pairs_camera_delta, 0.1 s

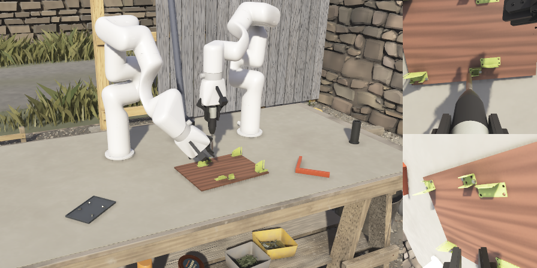R 22 75 1644, 60 53 60, -73 67 14, 16. L 43 -78 1734, -1 93 36, -91 14 -39, 34. Camera 765, 1 -93 -36

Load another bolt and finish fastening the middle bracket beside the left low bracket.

R: position x=+2 y=+1 z=+7 rotation rx=-11.4 ry=-9.2 rz=-11.1 | L: position x=+0 y=+5 z=+2 rotation rx=-0.1 ry=+0.1 rz=+0.1 grip=-14
